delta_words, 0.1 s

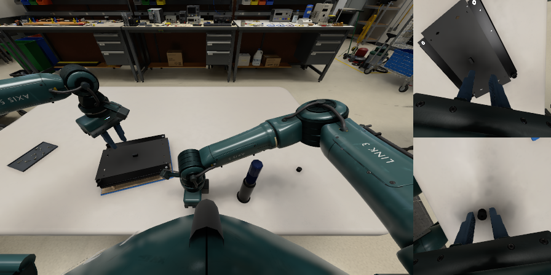R -38 509 206, 0 100 0, 0 0 100, 28. L -299 358 339, 0 100 0, -49 0 -87, 28. Base. Head 0 45. Camera 1289, 0 71 71, 100 0 0

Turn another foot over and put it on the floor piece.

R close 27 B500500500 E501500
